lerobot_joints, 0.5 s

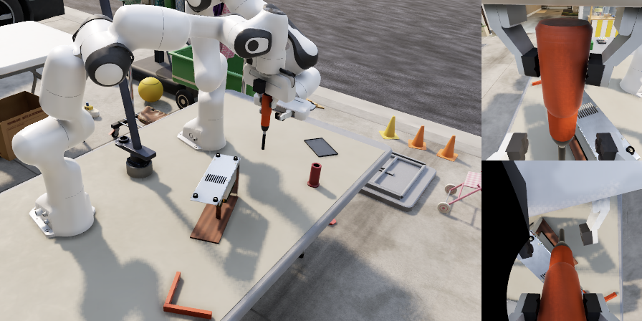R joints 6 22 54 88 -17 78 -17, 475 130 410, 1 2 -100, 98 -22 0, 35. L joints -29 -14 28 146 87 88 -134, 475 166 355, 2 -98 -17, -100 -2 0, 56. Camera 1164 -1007 1012, -48 70 -53, 80 59 6
{"right_j1.pos": 5.6, "right_j2.pos": 21.7, "right_j3.pos": 53.5, "right_j4.pos": 87.9, "right_j5.pos": -17.3, "right_j6.pos": 78.3, "right_j7.pos": -17.1, "right_grip.pos": 43, "left_j1.pos": -28.9, "left_j2.pos": -13.5, "left_j3.pos": 27.8, "left_j4.pos": 146.2, "left_j5.pos": 87.0, "left_j6.pos": 87.9, "left_j7.pos": -134.1, "left_grip.pos": 70}

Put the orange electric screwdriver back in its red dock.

{"right_j1.pos": 5.6, "right_j2.pos": 21.6, "right_j3.pos": 53.5, "right_j4.pos": 87.8, "right_j5.pos": -17.2, "right_j6.pos": 78.4, "right_j7.pos": -17.2, "right_grip.pos": 0, "left_j1.pos": -26.1, "left_j2.pos": -12.9, "left_j3.pos": 30.4, "left_j4.pos": 146.2, "left_j5.pos": 90.9, "left_j6.pos": 84.3, "left_j7.pos": -134.3, "left_grip.pos": 70}
